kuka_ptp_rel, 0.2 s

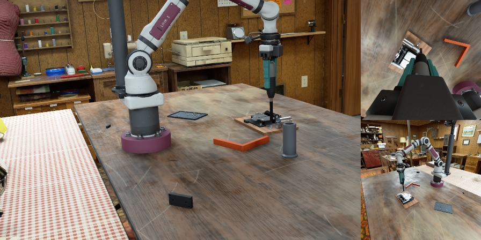R joints 10 33 85 -19 73 30, 442 -73 174, 0 1 -100, -87 -50 0, 33. Camera -315 -1402 450, 29 92 -25, 95 -32 -7

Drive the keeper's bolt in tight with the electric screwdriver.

PTP_REL {A1 0.47, A2 -0.83, A3 3.42, A4 1.23, A5 -3.44, A6 1.70}
GRIP(22.8)
